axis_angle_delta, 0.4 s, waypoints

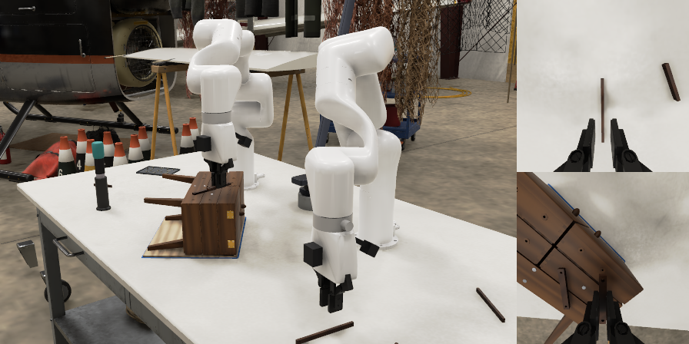R 428 116 204, 0 0 -100, -11 99 0, 8. L 478 604 82, 0 0 -100, 13 99 1, 20. Camera 1191 1366 635, -56 -78 -27, -81 58 -2

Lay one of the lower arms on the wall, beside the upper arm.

right position: 0.1 -0.1 -2.1; rotation: 0.00 0.00 1.00 0.5; gripper: 0.0
left position: -0.8 -0.1 -3.5; rotation: -0.43 0.90 0.04 0.2
